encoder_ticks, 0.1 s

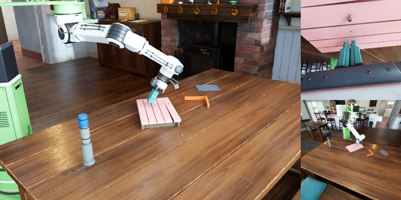R joints 50 95 -128 74 -68 87 6, 738 -176 65, -52 -9 -85, 17 -99 0, 6. Torso joints 380. Base. Camera 640 -1607 625, 6 93 -36, 100 -8 -3
2612,3129,588,2885,1272,3034,2112,6,380,0,0,2048

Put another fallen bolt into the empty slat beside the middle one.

2618,3133,597,2892,1270,3040,2114,0,369,0,0,2048
